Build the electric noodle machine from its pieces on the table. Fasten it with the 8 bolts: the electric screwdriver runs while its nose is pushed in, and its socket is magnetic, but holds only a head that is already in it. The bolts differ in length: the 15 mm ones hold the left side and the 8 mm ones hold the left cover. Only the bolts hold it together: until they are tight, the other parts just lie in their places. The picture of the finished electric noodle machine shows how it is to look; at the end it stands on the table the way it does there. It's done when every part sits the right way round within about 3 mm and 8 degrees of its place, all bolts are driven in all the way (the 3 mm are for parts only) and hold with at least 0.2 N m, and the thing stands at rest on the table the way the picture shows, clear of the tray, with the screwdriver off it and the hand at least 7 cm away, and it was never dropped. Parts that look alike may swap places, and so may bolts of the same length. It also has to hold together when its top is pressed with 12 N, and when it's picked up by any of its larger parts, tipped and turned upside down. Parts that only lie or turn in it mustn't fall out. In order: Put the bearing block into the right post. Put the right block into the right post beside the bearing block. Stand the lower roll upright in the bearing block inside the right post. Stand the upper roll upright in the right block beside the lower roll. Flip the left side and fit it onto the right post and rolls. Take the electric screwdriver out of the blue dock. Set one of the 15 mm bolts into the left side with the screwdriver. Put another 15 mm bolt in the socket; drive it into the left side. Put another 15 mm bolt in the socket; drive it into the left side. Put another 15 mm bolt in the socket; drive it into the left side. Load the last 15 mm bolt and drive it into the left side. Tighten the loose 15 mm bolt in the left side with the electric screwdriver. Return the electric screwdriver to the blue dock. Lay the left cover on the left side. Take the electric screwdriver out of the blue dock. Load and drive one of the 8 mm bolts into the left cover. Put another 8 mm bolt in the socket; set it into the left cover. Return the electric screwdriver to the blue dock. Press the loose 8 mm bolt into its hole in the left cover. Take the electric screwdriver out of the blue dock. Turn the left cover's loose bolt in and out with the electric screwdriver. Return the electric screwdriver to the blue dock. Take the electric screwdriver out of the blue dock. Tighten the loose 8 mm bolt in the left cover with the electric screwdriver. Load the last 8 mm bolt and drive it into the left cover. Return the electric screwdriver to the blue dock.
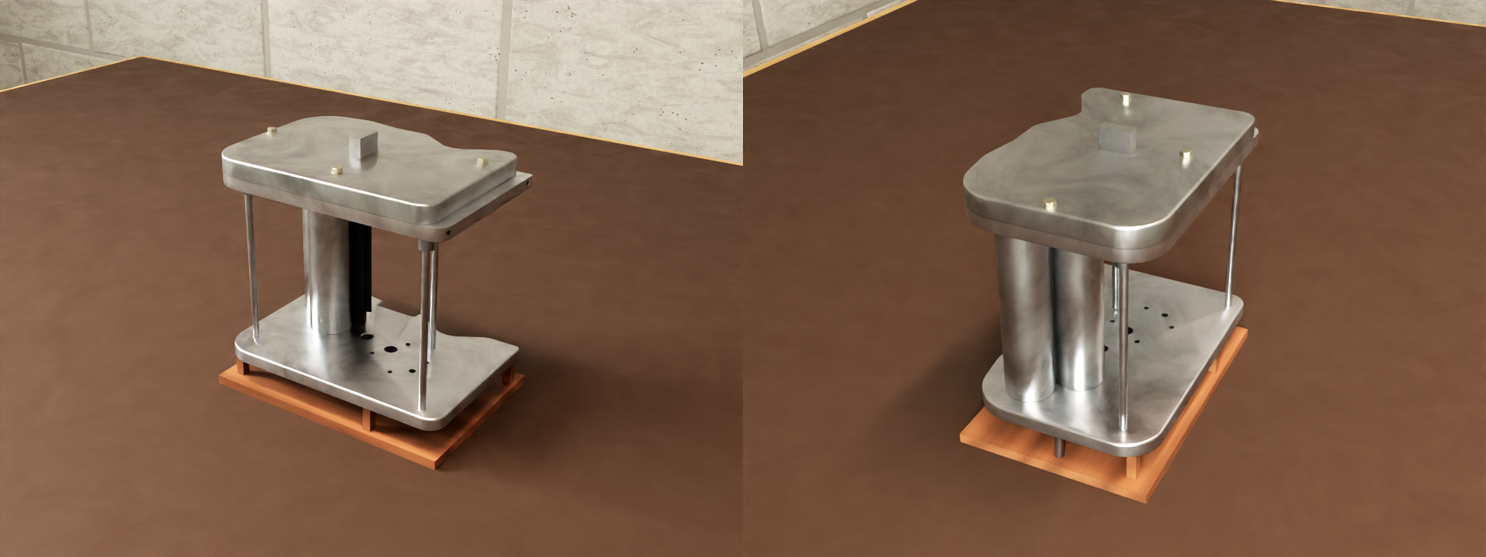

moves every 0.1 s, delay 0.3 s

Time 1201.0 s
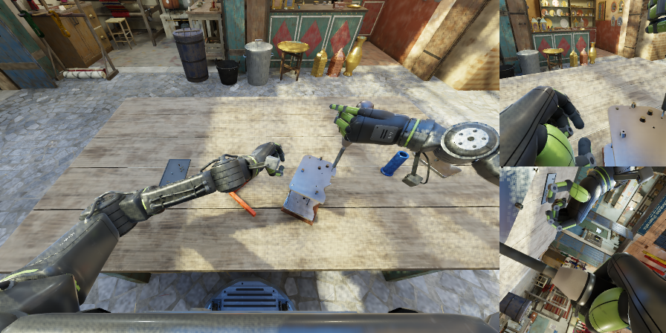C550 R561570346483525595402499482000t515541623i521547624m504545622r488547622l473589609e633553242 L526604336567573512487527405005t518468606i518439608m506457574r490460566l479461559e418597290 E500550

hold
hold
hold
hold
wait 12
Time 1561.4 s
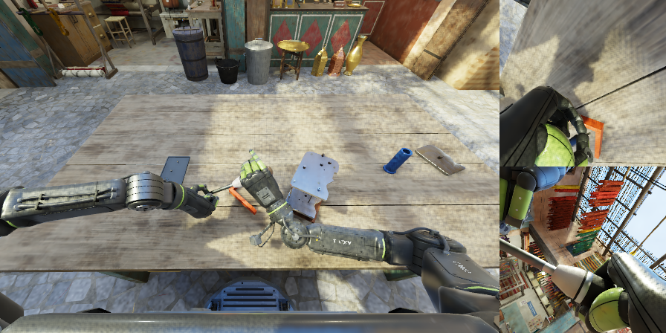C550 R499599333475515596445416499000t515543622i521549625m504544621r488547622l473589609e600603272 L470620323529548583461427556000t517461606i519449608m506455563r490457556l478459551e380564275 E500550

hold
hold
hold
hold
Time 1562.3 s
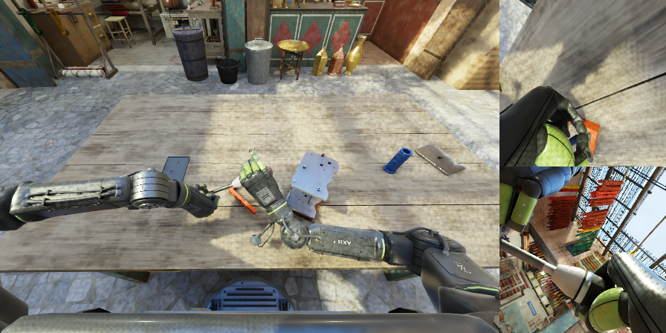C550 R499599333475515596445416499000t515543622i521549625m504544621r488547622l473589609e600603272 L470620323522551583460427556000t517461606i519449608m506455563r490457556l478459551e381564277 E500550

hold
hold
Rt505521491
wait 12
Lt501496498
hold
hold
hold
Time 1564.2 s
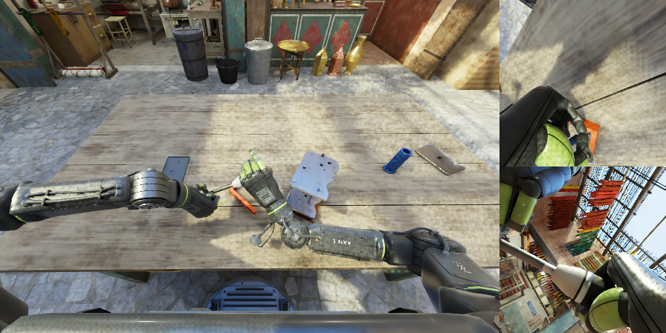C550 R499599333475515596445416499000t515543622i521549625m504544621r488547622l473589609e600603272 L470620323522551583460427556000t517461606i519449608m506455563r490457556l478459551e381564277 E500550

hold
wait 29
L501499499499500501500
L501499499496502501500
L501499500493504500500
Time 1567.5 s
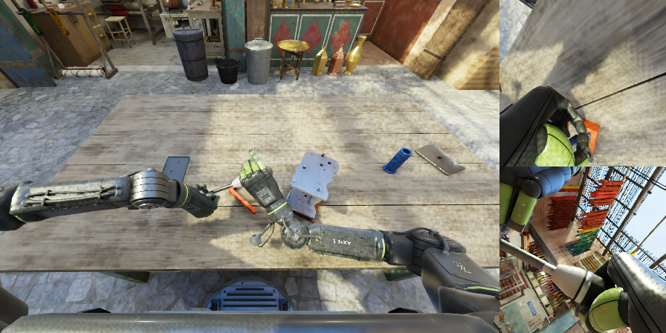C550 R499599333475515596445416499000t515543622i521549625m504544621r488547622l473589609e600603272 L470620323522551583460427556000t517461606i519449608m506455563r490457556l478459551e381564277 E500550

Rt506521491 L501499500492505500500
L501499499491506500500
L501498499491506500500
L501498500491505500500t500497499i501504497
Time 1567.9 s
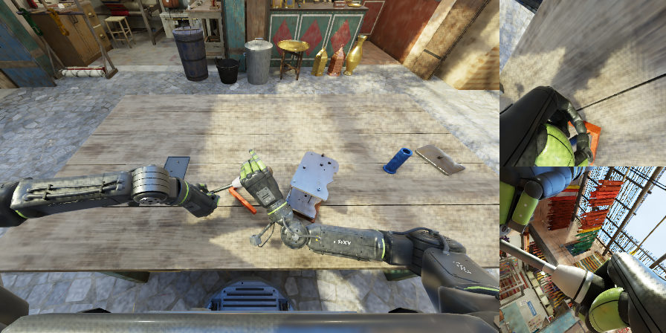C550 R499599333475515596445416499000t515543622i521549625m504544621r488547622l473589609e600603272 L470620323524556579462430561000t517461606i519449608m506455563r490457556l478459551e382563278 E500550

L501499500491505500500m500500501r500500501
L500499499491505499500l501500501
L500498499494504499500
Lt501496499i501505497
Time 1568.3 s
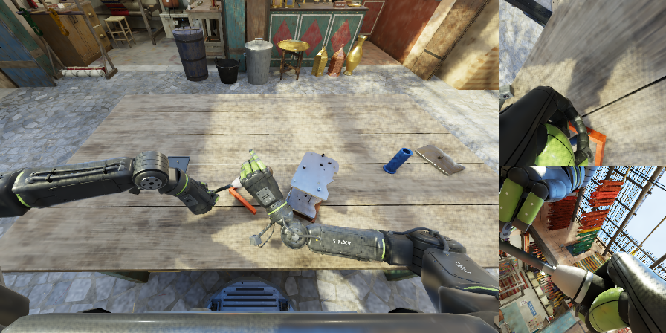C550 R499599333475515596445417499000t515543622i521549625m504544621r488547622l473589609e600603272 L470620323530565569468439572000t517461606i519449608m506455563r490457556l478459551e382561280 E500550

Lr500500499l500500499
Lm500500499
hold
hold
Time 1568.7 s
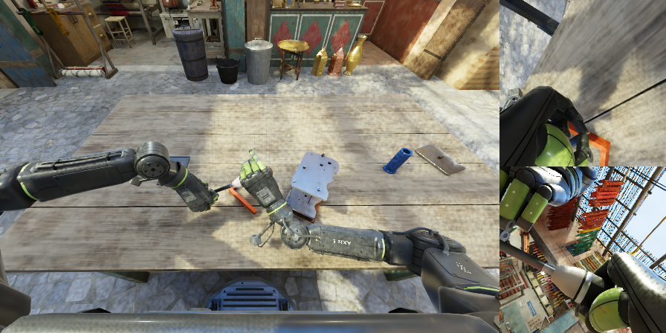C550 R499599333475515596445417499000t515543622i521549625m504544621r488547622l473589609e600603272 L470620322535571561471446579000t517461606i519449608m506455564r490457557l478459552e383560281 E500550

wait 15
L500499499498501501500
L501498499494503501500
L501498500491505500500
L501498501491506499500
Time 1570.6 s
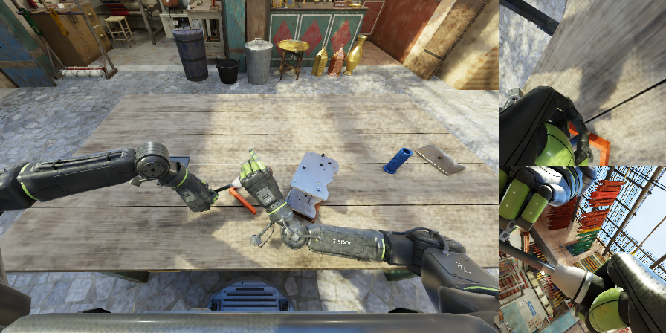C550 R499599333475515596445417499000t515543622i521549625m504544621r488547622l473589609e600603272 L470620322535571561472446579000t517461606i520449608m507455563r490457556l478459551e383560281 E500550

L501498500491506500500
L501498499491505500500
L501498500491505500500t500496498
L501499500491505500500
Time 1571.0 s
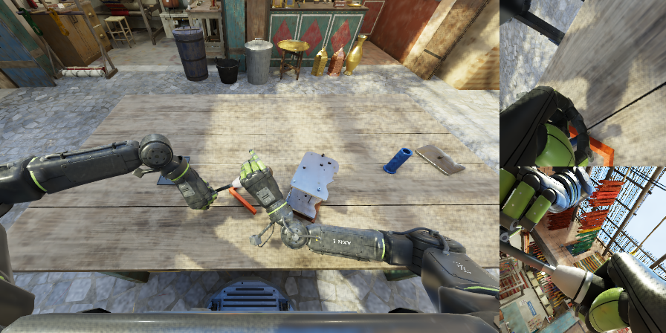C550 R499599333475515596445417499000t515543622i521549625m504544621r488547622l473589609e600603272 L470620322539578549478456587000t518461607i520449608m507455563r490457556l478459551e385560283 E500550

L501499500494504500500
hold
hold
hold
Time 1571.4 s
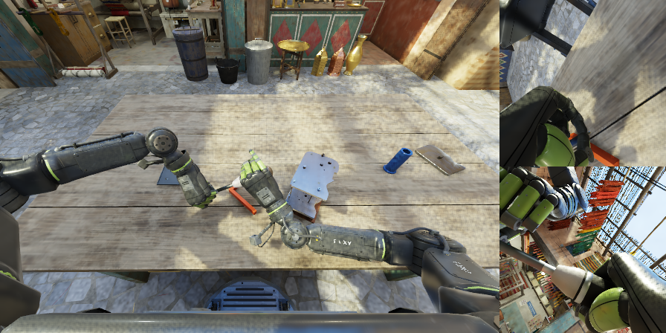C550 R499599333475515596445417499000t515543622i521549625m504544621r488547622l473589609e600603272 L471620322542584536485468593000t518461607i520449608m507455563r490457556l478459551e388561287 E500550

hold
hold
hold
Li501504497
hold
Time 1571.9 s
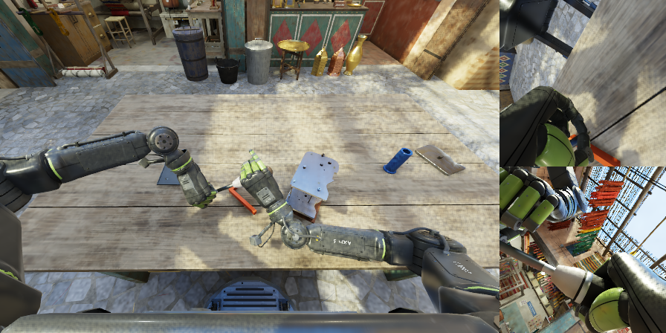C550 R499599333475515596445417499000t515543622i521549625m504544621r488547622l473589609e600603272 L471620322542584535485469594000t518461607i520449608m507455563r490457556l478459551e389561288 E500550

hold
Li500504497
hold
hold
hold
